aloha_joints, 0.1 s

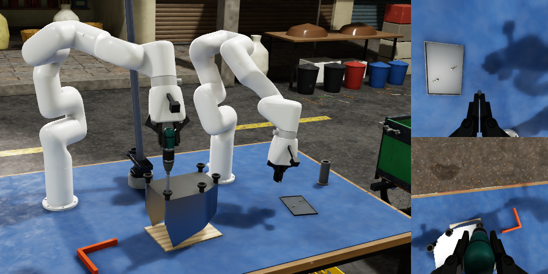R joints 33 -10 3 110 -15 64 -133, 490 -81 377, 38 -3 -92, -11 -99 -1, 34. L joints -37 -25 16 158 21 47 -43, 349 420 124, 6 -14 -99, -10 -99 13, 2. Camera 1766 -600 882, -84 42 -34, 43 90 5
[-0.647, -0.430, 0.271, 2.766, 0.358, 0.823, -0.748, 0.02, 0.576, -0.177, 0.048, 1.914, -0.267, 1.121, -2.324, 0.38]

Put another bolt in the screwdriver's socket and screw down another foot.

[-0.556, -0.518, 0.220, 2.752, 0.434, 0.943, -0.878, 0.00, 0.576, -0.178, 0.049, 1.915, -0.268, 1.120, -2.323, 0.00]
